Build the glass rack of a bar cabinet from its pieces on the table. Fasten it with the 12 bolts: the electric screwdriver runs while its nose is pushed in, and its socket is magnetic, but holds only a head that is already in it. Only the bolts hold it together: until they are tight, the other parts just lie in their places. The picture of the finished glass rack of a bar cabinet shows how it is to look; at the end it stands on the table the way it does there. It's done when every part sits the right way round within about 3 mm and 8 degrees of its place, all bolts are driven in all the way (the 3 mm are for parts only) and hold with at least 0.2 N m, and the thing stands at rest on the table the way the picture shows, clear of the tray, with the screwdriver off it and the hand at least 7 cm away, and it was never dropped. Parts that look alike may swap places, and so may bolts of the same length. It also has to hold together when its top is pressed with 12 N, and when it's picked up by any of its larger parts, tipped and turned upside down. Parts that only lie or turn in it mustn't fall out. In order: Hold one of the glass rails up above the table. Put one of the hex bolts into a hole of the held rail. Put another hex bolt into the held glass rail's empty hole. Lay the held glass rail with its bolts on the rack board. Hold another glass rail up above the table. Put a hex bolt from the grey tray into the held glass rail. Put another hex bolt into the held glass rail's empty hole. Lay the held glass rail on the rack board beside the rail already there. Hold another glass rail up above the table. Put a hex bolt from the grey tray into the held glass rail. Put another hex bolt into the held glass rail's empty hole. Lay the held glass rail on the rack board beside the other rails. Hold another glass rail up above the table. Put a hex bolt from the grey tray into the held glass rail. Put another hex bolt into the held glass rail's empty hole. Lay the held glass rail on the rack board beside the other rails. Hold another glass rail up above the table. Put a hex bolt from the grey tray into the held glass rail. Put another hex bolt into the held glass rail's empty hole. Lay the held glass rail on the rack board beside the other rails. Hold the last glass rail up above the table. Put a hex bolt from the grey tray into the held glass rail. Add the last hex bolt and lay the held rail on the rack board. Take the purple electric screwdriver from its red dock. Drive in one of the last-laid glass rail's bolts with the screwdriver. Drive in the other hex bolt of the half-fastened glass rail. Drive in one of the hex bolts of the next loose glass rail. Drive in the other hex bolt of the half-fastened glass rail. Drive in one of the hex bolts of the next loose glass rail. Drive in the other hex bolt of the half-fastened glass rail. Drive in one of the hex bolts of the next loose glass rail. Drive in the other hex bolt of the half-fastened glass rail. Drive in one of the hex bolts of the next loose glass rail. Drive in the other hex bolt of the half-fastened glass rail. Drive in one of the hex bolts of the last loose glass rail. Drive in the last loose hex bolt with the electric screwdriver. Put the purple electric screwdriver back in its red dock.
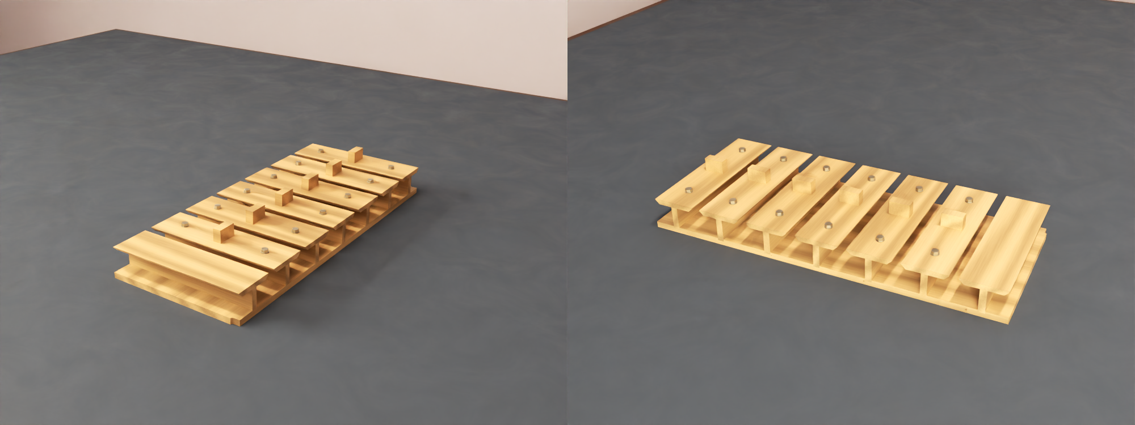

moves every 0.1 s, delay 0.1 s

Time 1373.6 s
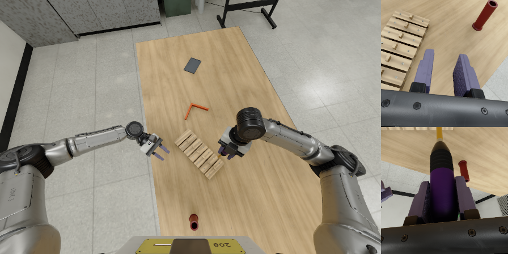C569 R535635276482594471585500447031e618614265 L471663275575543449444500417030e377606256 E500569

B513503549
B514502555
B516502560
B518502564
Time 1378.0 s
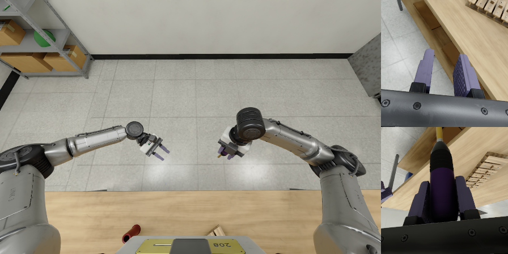C569 R529636280482594470585500447031e612616270 L465664279575543450445500417030e371608259 E500569

B499482564
B498480568
B497478572
B496476576
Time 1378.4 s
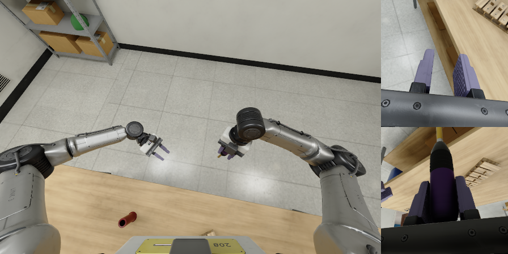C568 R532637281483594470586500448031e615616272 L468664279576543451446500416030e375608258 E500569

B495475579
B492475582
B490475584
B489474586
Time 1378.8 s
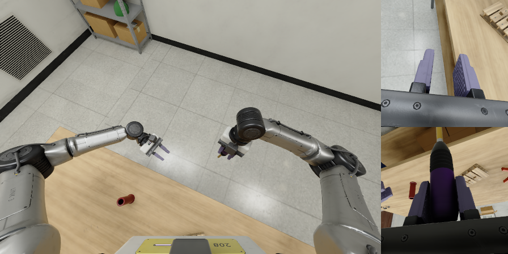C568 R533632275483594470586500449031e616612267 L469660273576543451446500416030e375603251 E500569

B487474587
B485475587
B484476587
B482477587
